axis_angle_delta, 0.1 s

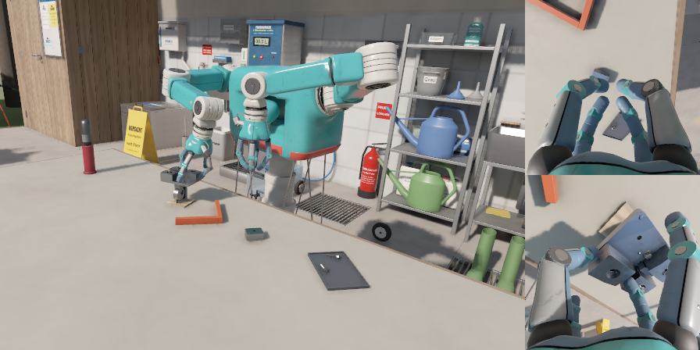R 432 29 103, 9 -24 -97, 41 -88 26, 45, tips 0 -29 123, 75 0 122, 0 29 123, -76 0 122. L 394 269 180, 0 -1 -100, -76 -65 0, 17, tips 0 15 123, 15 0 123, 0 -15 123, -15 0 123. Base. Camera 1041 986 470, -66 -69 -31, -73 68 6

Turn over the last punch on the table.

right position: -0.1 0.2 0.1; gripper: 4.5; thumb: 0.0 0.0 0.0; index: 0.6 0.0 -0.3; middle: 0.0 0.0 0.0; ring: -0.6 0.0 -0.3
left position: 0.0 0.0 0.0; rotation: 0.01 -1.00 -0.04 0.1; gripper: 1.7; thumb: 0.0 0.0 0.0; index: 0.0 0.0 0.0; middle: 0.0 0.0 0.0; ring: 0.1 0.0 0.0
base: 0.0 0.0 0.0
